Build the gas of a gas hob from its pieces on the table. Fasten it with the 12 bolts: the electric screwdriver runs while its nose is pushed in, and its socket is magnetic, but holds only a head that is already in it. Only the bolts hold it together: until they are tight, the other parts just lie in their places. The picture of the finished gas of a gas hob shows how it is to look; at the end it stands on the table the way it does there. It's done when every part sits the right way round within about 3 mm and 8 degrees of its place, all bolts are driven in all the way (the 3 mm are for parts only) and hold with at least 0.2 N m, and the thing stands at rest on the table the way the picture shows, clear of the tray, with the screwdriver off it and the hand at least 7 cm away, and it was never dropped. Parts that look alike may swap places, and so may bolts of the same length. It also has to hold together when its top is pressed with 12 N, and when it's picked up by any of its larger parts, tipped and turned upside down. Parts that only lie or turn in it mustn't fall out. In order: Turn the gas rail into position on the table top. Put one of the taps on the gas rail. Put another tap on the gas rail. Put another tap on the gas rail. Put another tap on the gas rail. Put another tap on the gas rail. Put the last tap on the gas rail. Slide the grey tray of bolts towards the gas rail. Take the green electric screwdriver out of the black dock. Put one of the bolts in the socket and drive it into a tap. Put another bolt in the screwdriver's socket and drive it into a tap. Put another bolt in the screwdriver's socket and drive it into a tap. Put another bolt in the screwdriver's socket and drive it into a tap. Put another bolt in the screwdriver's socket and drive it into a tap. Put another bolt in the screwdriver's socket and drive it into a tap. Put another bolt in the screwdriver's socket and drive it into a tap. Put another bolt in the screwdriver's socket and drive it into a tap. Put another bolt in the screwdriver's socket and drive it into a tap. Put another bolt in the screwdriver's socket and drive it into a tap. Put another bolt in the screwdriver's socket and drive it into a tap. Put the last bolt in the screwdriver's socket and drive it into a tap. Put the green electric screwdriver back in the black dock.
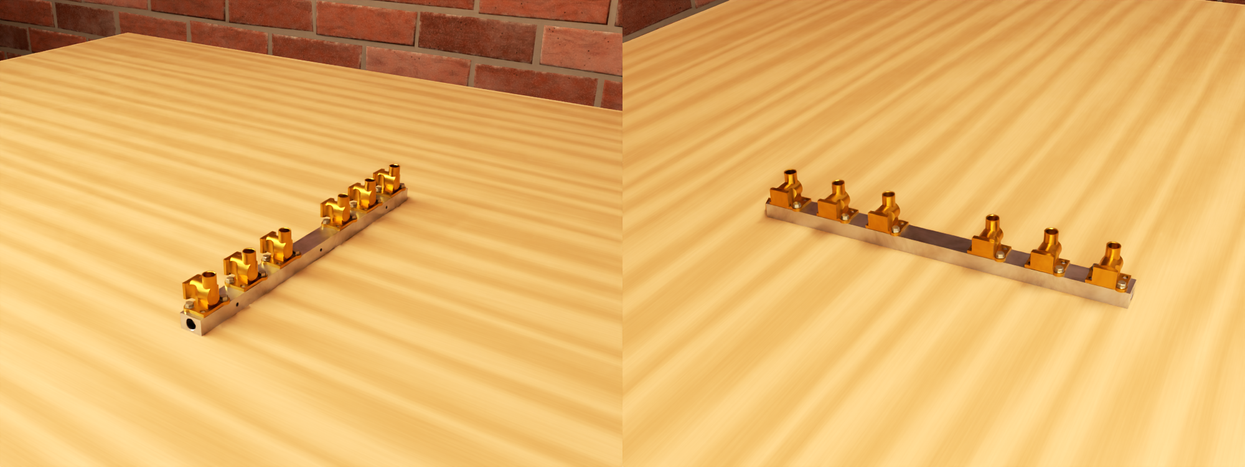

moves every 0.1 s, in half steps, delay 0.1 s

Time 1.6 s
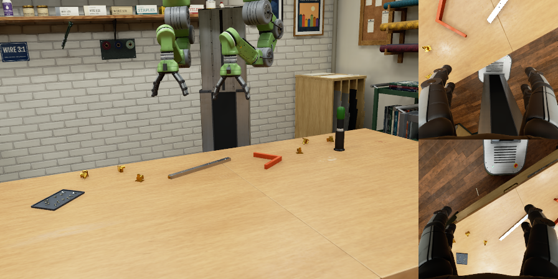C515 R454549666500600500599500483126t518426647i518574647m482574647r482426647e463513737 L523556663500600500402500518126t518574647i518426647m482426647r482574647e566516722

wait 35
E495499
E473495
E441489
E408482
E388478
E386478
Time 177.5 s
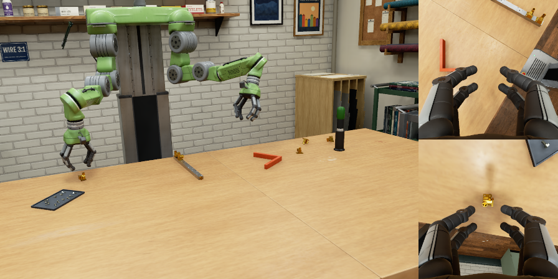C515 R370605589492599511420500439045t519469646i518530646m482531646r482469647e375537659 L537578653474591467422500563040t518528646i518472646m482472646r482528646e493530719

hold
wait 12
Rt500501500m500499500r500501500
R500510504500506500500t500503500i500495499m500495499r500505499
R500524506501516498500t500508498i500488497m500488497r500513497
R500538506501516498500t500500501i500500501m500500501r500499500
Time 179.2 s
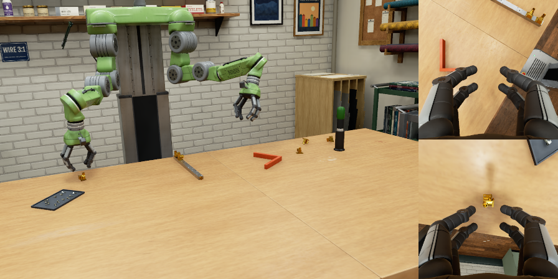C515 R370607589493599512417501444037t519473646i518526645m482526645r482474646e374537659 L537578653474591467422500563040t518528646i518472646m482472646r482528646e493530719

R499544504500510500500t500497501i500504501r500496501
R497538501m500506502
R499524502498502499500
R499512502
hold
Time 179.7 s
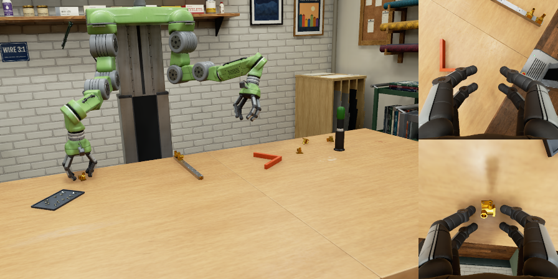C515 R370615589494599512415501448043t519470647i518529647m482529647r482471646e374540658 L537578652474591467422500563040t518528646i518472646m482472646r482528646e493530719

hold
Rt500502500i500499500m500498500r500501500
Rt500508500i500493500m500492500r500507500
Rt500512500i500488500m500487500r500512500
Rt500511500i500488500r500512500
Rt500504499i500495499m500494498r500505499
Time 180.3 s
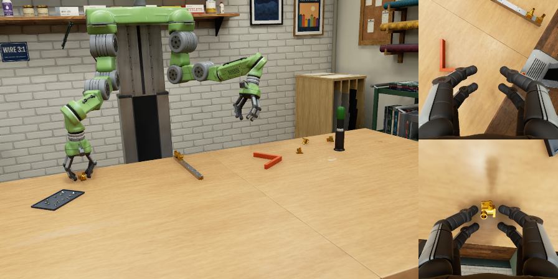C515 R370616589494599512415501448027t519479647i518522647m482521647r482478647e374540658 L537578653474591467422500563040t518528646i518472646m482472646r482528646e493530719

Rt500510496i500486495m500486494r500513495
Rt500516494i500478491m500479491r500520491
Rt500517493i500476490m500478491r500521491
Rm500486494
Rt500516493i500476490
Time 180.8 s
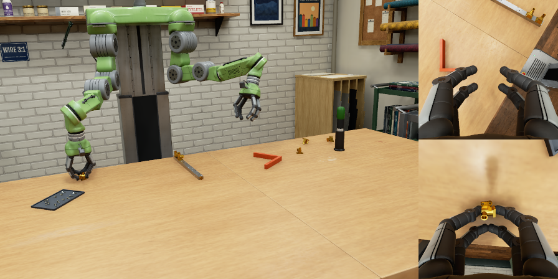C515 R370616589494599512415501448017t519484646i518518646m482505641r482493641e374541658 L537578653474591467422500563040t518528646i518472646m482472646r482528646e493530719

Rr500512495
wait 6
R499488502
R501470503
R505450504500496500500
R509436504500492500500
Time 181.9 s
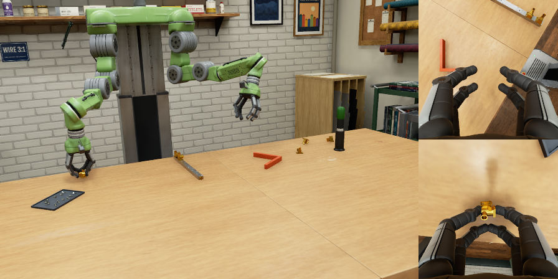C515 R370612589494599512415501448017t519484646i518517646m482505642r482494642e374539659 L537578652474591467422500563040t518528646i518472646m482472646r482528646e493530719

R529446507499474497500
R553468512500452494500
R574488518500434494500
R589494520499424491500e529520524
R596500524499418491500
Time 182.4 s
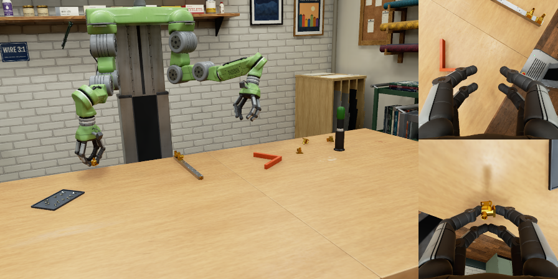C515 R383603592493599508441503419017t519484646i518517646m482505642r482494642e378537663 L537578653474591467422500563040t518528646i518472646m482472646r482528646e493530719

R595502526499416491500
R596500524499416491500
R598498523498418493500
R600496519497418492500
R600494519496418494500
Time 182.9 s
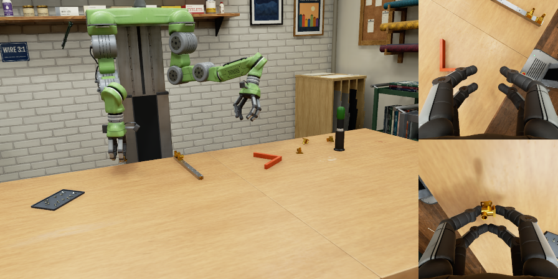C515 R409603598495600502513503401017t519484646i518517646m482505642r482494642e385542669 L537578653474591467422500563040t518528646i518472646m482472646r482528646e493531719

R602494520497416497500
R602496520497416497500
R599496521495416496500
R598496523494418498500
R598498523494418500500
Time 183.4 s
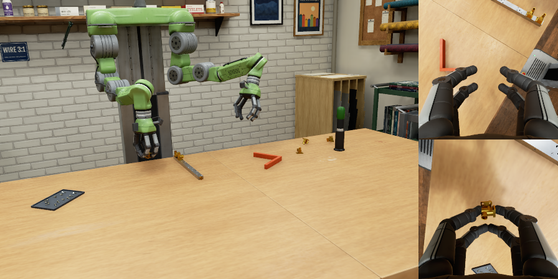C515 R436602603498600496578499438017t519484646i518517646m482505642r482494642e394544670 L538578653474591467422500563040t518528646i518472646m482472646r482528646e493531719

R599498521493416502500
R597498521493418502500
R593496521493420502500
R585496520493426502500
R573498517493436502500
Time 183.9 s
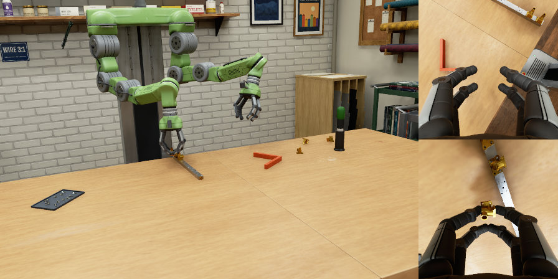C515 R462602608501599490600500507017t519484646i518517646m482505642r482494642e406544670 L538578653474591467422500563040t518528646i518472646m482472646r482528646e493531719

R555508513496450500500
R535524509496466499500
R518532505498482499500
R506530502
R499520502
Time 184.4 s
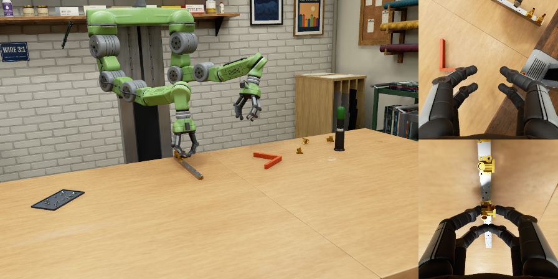C515 R473607610503599487592502540017t519484646i518517646m482505642r482494642e413545669 L538578653474591467422500563040t518528646i518472646m482472646r482528646e493531719

L497498501
hold
hold
hold
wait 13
R492502510500500496500
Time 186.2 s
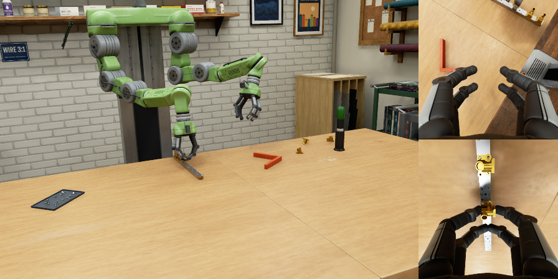C515 R473609610504599487592502540017t519484646i518517646m482505642r482494642e413546669 L538578653473591467422500563040t518528646i518472646m482472646r482528646e493531719

R488506519498500493500
R484510524499500491500
R484508524499498491500
R487510516
R493510508501500498500
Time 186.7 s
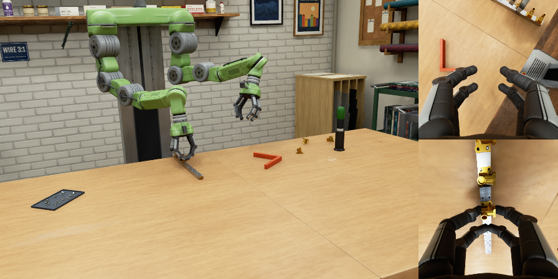C515 R470611615510599486591496540017t519484646i518517646m482505642r482494642e406551675 L537578653473591467422500563040t518528646i518472646m482472646r482528646e493531719

R497510503
R497510501
Ri500476489
Rt500515494m500488495r500512495
hold
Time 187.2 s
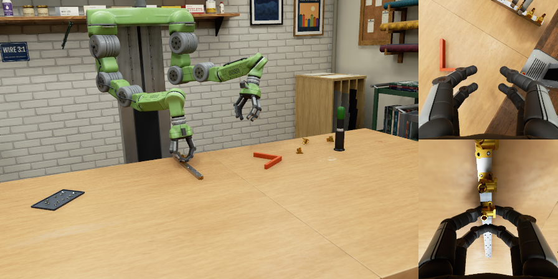C515 R470613615510599487592496540010t519487644i518514645m482503641r482495642e406551675 L538578653473591467422500563040t518528646i518472646m482472646r482528646e493531719

R497500501i500479491
Rm500489494r500511494
hold
Ri500478490
hold
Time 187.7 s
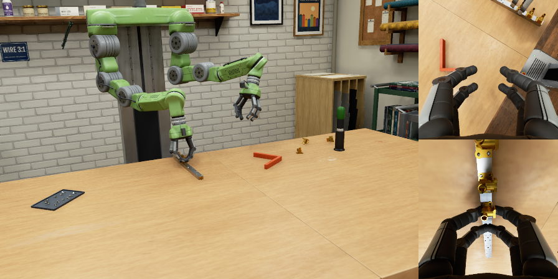C515 R470613615510599487592496540011t519487645i518514645m482503642r482495643e406551675 L538578653473591467422500563040t518528646i518472646m482472646r482528646e493531719

Rr500512494
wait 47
Rt500512495i500480491m500490495r500511494
Rt500506498i500491497m500496498r500505498
Rt500499500i500500501m500501500r500499500
Ri500501500
Rt500498500i500501500m500501500r500498500
Rt500498500i500502499m500502500r500498500
Rt500496500i500503499m500504500r500497500
Rt500488501i500511500m500516503r500486502
Rt500484501i500513501m500520504r500482503
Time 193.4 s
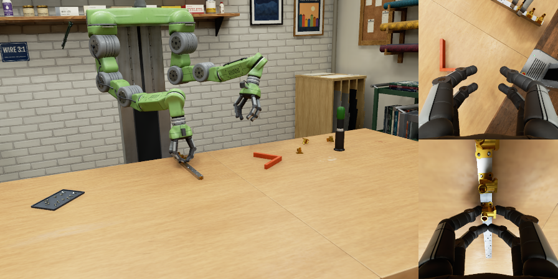C515 R470613615510599487592496540019t519483645i518518645m482507642r482491643e406551675 L538578653473591467422500563040t518528646i518472646m482472646r482528646e493531719

Rt500490501i500509501m500518503r500483503
Rm500511502
Rm500506501r500495501
Rt500501500
R497488501r500498500
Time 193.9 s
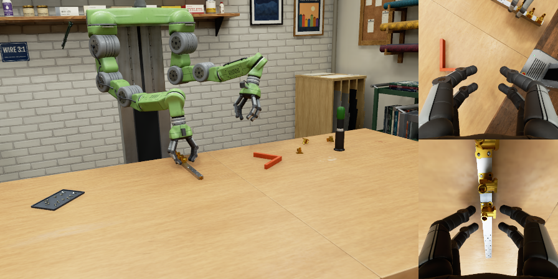C515 R470613615510599487592496540042t519470646i518529646m482528646r482472646e406551675 L538578653473591467422500563040t518528646i518472646m482472646r482528646e493531719

R497476501r500499500
R497458503
R499444504
R499440502
R498446499
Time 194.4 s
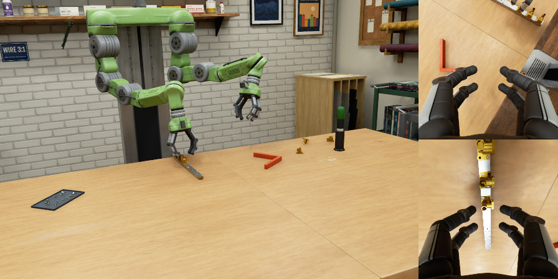C515 R470602615510599486592496540041t519471646i518529646m482528647r482471647e406548675 L538578653473591467422500563040t518528646i518472646m482472646r482528646e493531719

R496458499
R496470499
R498484499
R497492501
hold
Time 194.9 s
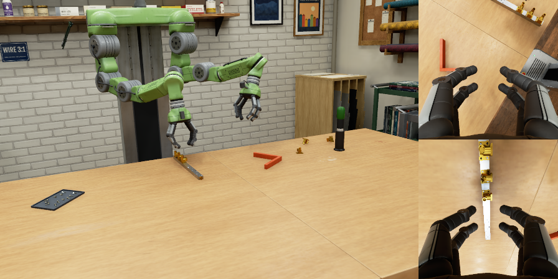C515 R470596615510599487592496540041t519471646i518529646m482528647r482471647e407545674 L538578653473591467422500563040t518528646i518472646m482472646r482528646e493531719

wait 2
R498496499 L497496501
R498486499 L497486501
R497470501e501472498 L497468501e503476499
R499456502e500454500 L497454501e501456498
R499450502e500448500 L497450501e501448498
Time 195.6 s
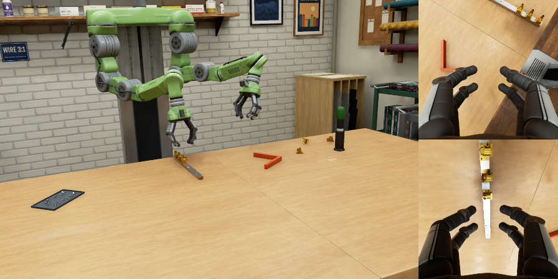C515 R470591615510599487592496540041t519471646i518529646m482528647r482471647e407540674 L538574652473591467422500563040t518528646i518472646m482472646r482528646e493526719

R497462503 L497462503e501458498
R497476501 L497476501
hold
hold
hold
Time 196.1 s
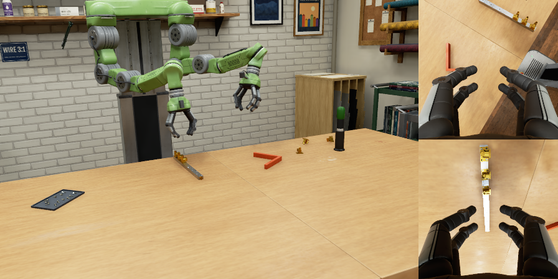C515 R470585615510599487592496540041t519471646i518529646m482528647r482471647e407534674 L538567653473591467422500563040t518528646i518472646m482472646r482528646e493521719

hold
hold
hold
B503505500
B509516500
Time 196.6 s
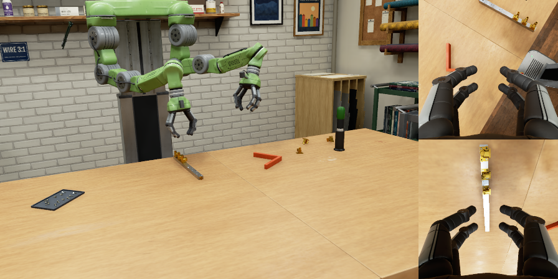C515 R470585615510599487592496540041t519471646i518529646m482528647r482471647e407534674 L538567653474591467422500563040t518528646i518472646m482472646r482528646e493521719

B515529500
B520540499
B524549499
R507500503 B527554500
B528555500
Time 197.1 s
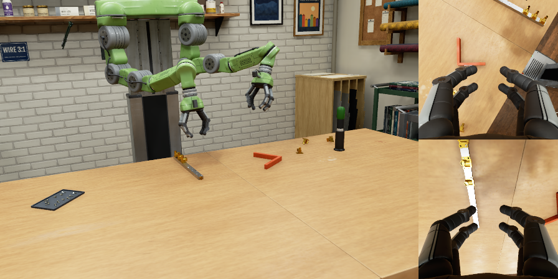C515 R491585612510599487592496540041t519471646i518529646m482528647r482471647e431534672 L558567650474591467422500563040t518528646i518472646m482472646r482528646e517521716

B527552500
B524547500
B520540500
B515529500
B508517500
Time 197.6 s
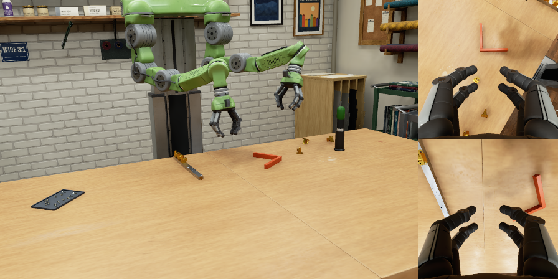C515 R517585610510599487592496540041t519471646i518529646m482528647r482471647e453534670 L585568647473590467422500563040t518528646i518472646m482472646r482528646e539521714

hold
hold
L490494503
hold
hold
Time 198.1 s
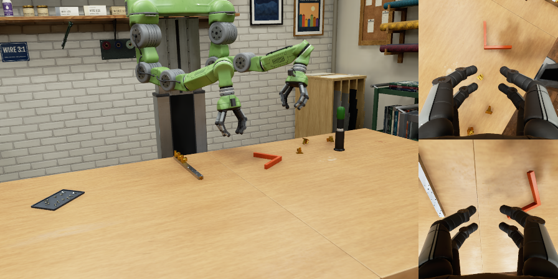C515 R520584610510599487592496540041t519471646i518529646m482528647r482471647e458535669 L588567647474591467422500563040t518528646i518472646m482472646r482528646e544521714

hold
hold
hold
hold
hold
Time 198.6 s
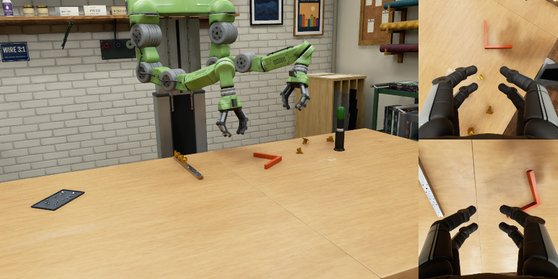C515 R522585610510599487592496540041t519471646i518529646m482528647r482471647e458534669 L589567647473591467422500563040t518528646i518472646m482472646r482528646e544521714

hold
L501504503i500499500m500499500
L506518507506500496500e501516496
L511536511510500491500t500501500m500498500r500501500e503532493
Re501496498 L518558514518500486500i500499500m500499500
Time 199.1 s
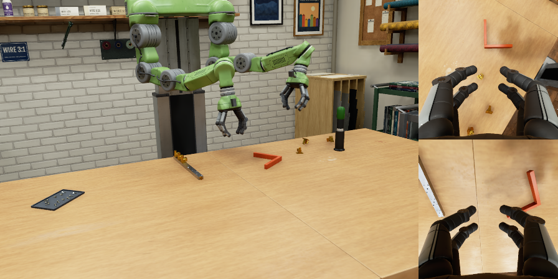C515 R521585610510599487592496540041t519471646i518529646m482528647r482471647e458536669 L590570648475592469422500563040t518528646i518472646m482472646r482528646e545524713

L525574514525500480500t500502500i500498500m500498500r500502500e505542482
Re501490498 L529582513526500476500m500499500
L530588516526500476500t500502500m500498500r500502500
L528574515523500479500m500499500
L521566517520500482500
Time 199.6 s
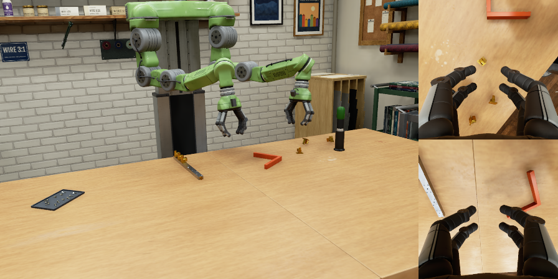C515 R521584610510599487592496540041t519471646i518529646m482528647r482471647e458534669 L597588652490599488422500563044t518530646i518470646m482470646r482530646e545532710

L515546512514500486500
L507530509510500491500
L502512505505500493500
hold
hold
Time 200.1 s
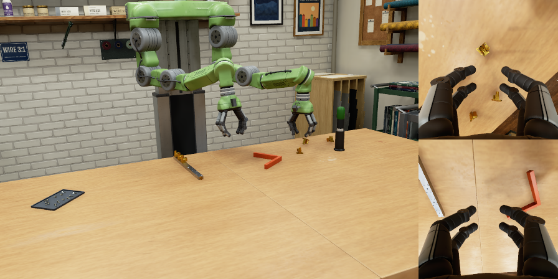C515 R521585610510599487592496540041t519471646i518529646m482528647r482471647e458534669 L602600655499600500422499563045t518531646i518470646m482469646r482531646e546537708

hold
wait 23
L496500499501506498500
L496504494501518498500
L494508487502536494500
L495510481504552491500
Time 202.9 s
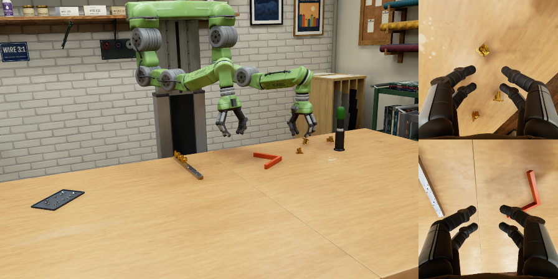C515 R521585610510599487592496540041t519471646i518529646m482528647r482471647e458534669 L602600654501600500428501569045t518531646i518470646m482469646r482531646e545538707

L494512476504566489500
L496514473504572489500
L495514474505566491500
L496512477504556491500
L496508481503544493500
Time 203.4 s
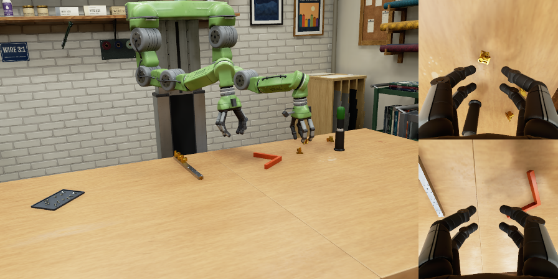C515 R521585610510599487592496540041t519471646i518529646m482528647r482471647e458534669 L601604647510599501478501598045t518531646i518470646m482469646r482531646e543542704

L496506488502530494500
L498500493501518496500
hold
hold
hold
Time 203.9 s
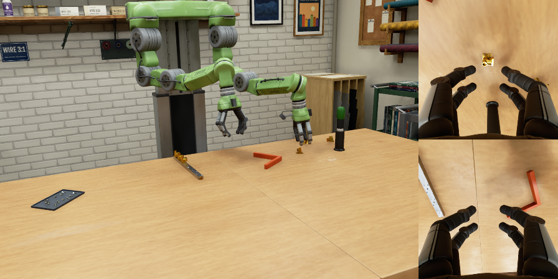C515 R521585610510599487592496540041t519471646i518529646m482528647r482471647e458534669 L601605644514599501498500600045t518531646i518470646m482469646r482531646e543543703

hold
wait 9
L496504500
L496518499498502499500r500499500
L496530499i500501500m500501500
L498534499500502500500t500495499i500508498m500508498r500492498
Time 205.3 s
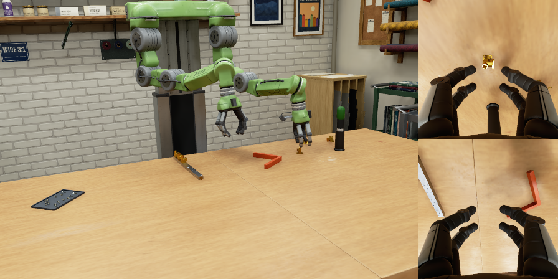C515 R521585610510599487592496540041t519471646i518529646m482528647r482471647e458534669 L601608644514599500498500600045t518531646i518470646m482469646r482531646e543544704

L497534501500504500500t500488498i500517496m500517496r500483496
L497528501t500500501i500499501m500499501r500501501
L497518501t500504501m500494502r500506502
L497508501
hold
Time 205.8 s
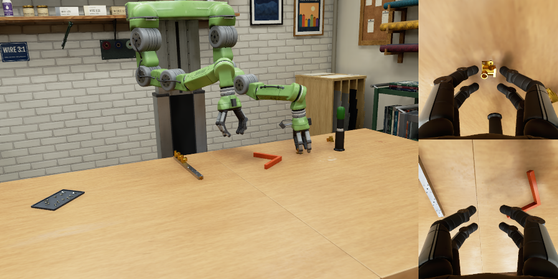C515 R521585610510599487592496540041t519471646i518529646m482528647r482471647e458534669 L601616644513599500500500600040t518529646i518473647m482473647r482527646e543547703

Li500498500
Lt500496500i500505500m500505500r500496500
Lt500491500i500511500m500510500r500490500
Lt500488500i500513500m500512500r500488500
Lt500499500i500503499m500503499r500497499
Lt500494498i500510497m500510497r500490497
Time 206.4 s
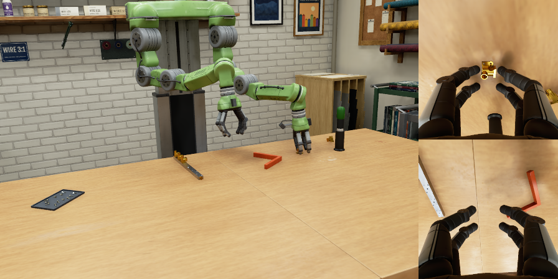C515 R521585610510599487592496540041t519471646i518529646m482528647r482471647e458534669 L601616644514599500500500600026t518522646i518479647m482479647r482522647e543547703

Lt500487496i500518493m500519493r500482493
Lt500481493i500526489m500525489r500475490
Li500523490m500519492r500482492
Lt500483493i500524490r500488495
Li500523490
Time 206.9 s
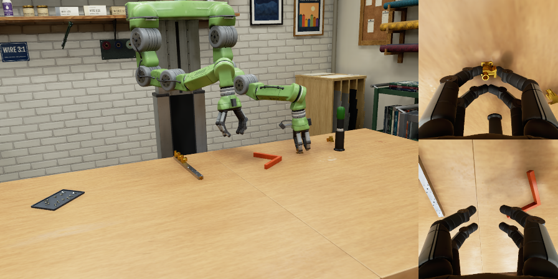C515 R521585610510599487592496540041t519471646i518529646m482528647r482471647e458534669 L601616644514599500500500600017t518518646i518485645m482495642r482506641e543547704

hold
hold
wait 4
R496498500500502500500
R485498499501508498500
R471500493504518495500
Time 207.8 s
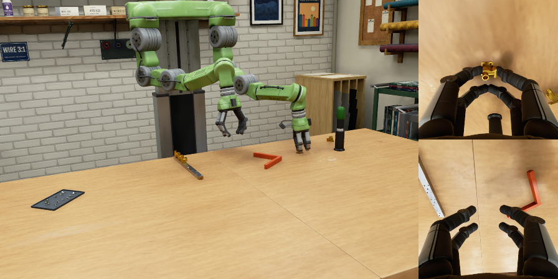C515 R520585609510599487593496538041t519471646i518529646m482528647r482471647e458534669 L601616644514599500500500600017t518518646i518485646m482495642r482506642e543547704

R449504489508532490500
R431506484509544488500
R415504482512554485500
R404502478513562484500
R398502476515566484500
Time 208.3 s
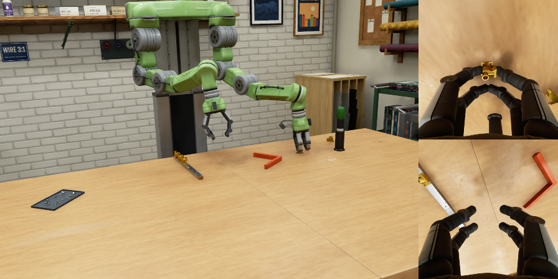C515 R505586606516598490599484502041t519471646i518529646m482528647r482471647e449536671 L601616644513599500500500600017t518518646i518485646m482495642r482506642e543547703

R396502475515566484500e451510511
R397504473517564485500
R397506473517564485500e462512505
R399504474518564486500e466516500
R400504476520564486500 Le501498498
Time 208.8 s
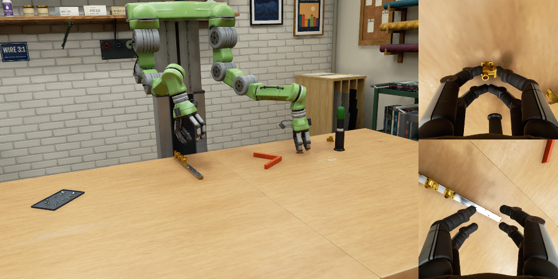C515 R478587599525596492579474444041t519471646i518529646m482528647r482471647e436538675 L601616644514599500500500600017t518518646i518485646m482495642r482506642e543547704

R400504476523564485500e471498491
R402504475523564485500
R400508476522562487500e473506481
R402504475522562487500 Le501496498
R409506480524558488500e473494477
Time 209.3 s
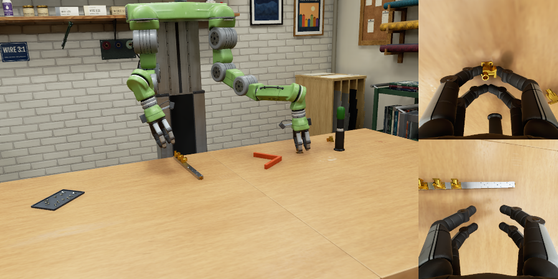C515 R453588592535594494531483407041t519471646i518529646m482528647r482471647e428539673 L601616644514599500500500600017t518518646i518485646m482495642r482506642e543548704

R419502482521552489500
R432504487516542491500
R445498487511534494500
R461498491508524495500
R474500494506516496500
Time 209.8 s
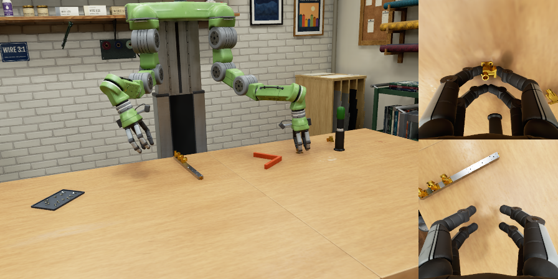C515 R434589587542591494489498401041t519471646i518529646m482528647r482471647e421536667 L601616644514599500500500600017t518518646i518485646m482495642r482506642e543548704

R486498497503508499500
R496498500
hold
hold
hold
